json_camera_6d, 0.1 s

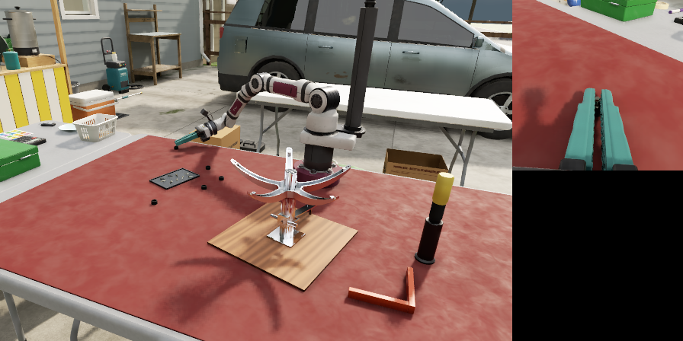R -334 -119 1565, -87 43 -26, -42 -35 83, 6. Camera 557, 3 -92 -40
{"arm": {"position": [-0.334, -0.119, 1.565], "rotation": [-0.264, -0.833, -0.487, -0.423, -0.354, 0.834], "gripper": 0.006}}

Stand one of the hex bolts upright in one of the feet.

{"arm": {"position": [-0.334, -0.118, 1.565], "rotation": [-0.264, -0.833, -0.487, -0.425, -0.353, 0.834], "gripper": 0.000}}
